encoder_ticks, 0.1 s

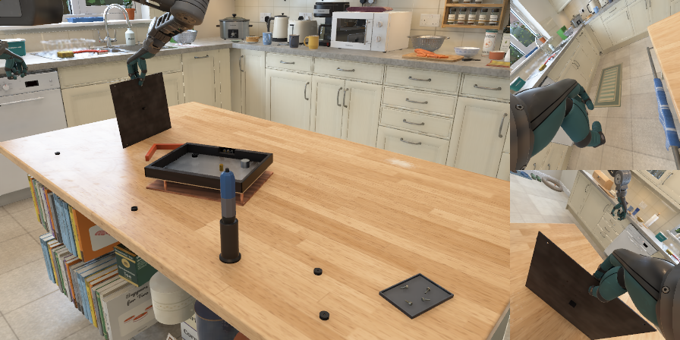R joints -4 75 -24 125 91 -51 -54, 338 -251 220, 1 0 -100, 16 99 0, 0, tips 16 43 123, 21 56 125, 4 54 124, -13 52 122. L joints -16 67 -13 126 27 -50 47, 428 331 204, 3 -1 -100, -100 6 -3, 16, tips 17 -25 107, 17 -68 107, 6 -43 74, -10 -41 66. Torso joints 491. Base. Camera -1201 -936 521, 91 14 -38, 15 -99 -1
2004,2903,1778,3469,3085,1467,1437,0,16,43,123,21,56,125,4,54,124,-13,52,122,1867,2815,1902,3478,2359,1474,2578,16,17,-25,107,17,-68,107,6,-43,74,-10,-41,66,491,0,0,2048

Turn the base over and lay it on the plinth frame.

2002,2911,1783,3475,3091,1469,1440,0,18,58,116,20,44,121,5,52,123,-13,50,121,1867,2815,1902,3478,2358,1474,2579,16,17,-25,107,17,-68,107,6,-43,74,-10,-41,66,492,0,0,2048
